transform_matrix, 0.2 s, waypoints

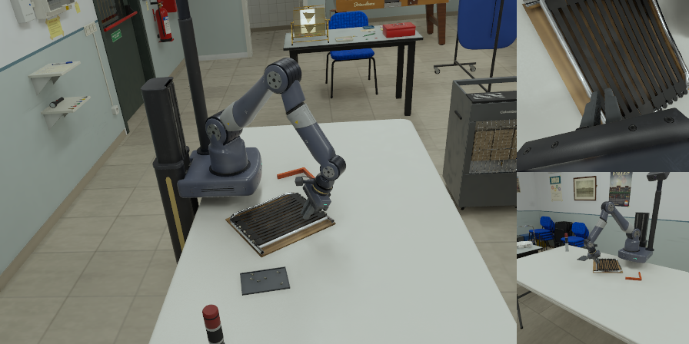R 353 -211 63, -44 13 -89, -38 87 32, 10. Base. Camera 399 -1564 986, -13 87 -48, 99 9 -10
matrix: -0.813 -0.380 -0.442 0.353 -0.478 0.868 0.133 -0.211 0.333 0.319 -0.887 0.063; gripper: 0.010
base: 0.000 0.000 0.000

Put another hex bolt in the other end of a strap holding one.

matrix: -0.877 -0.328 -0.350 0.329 -0.435 0.851 0.294 -0.251 0.201 0.411 -0.889 0.062
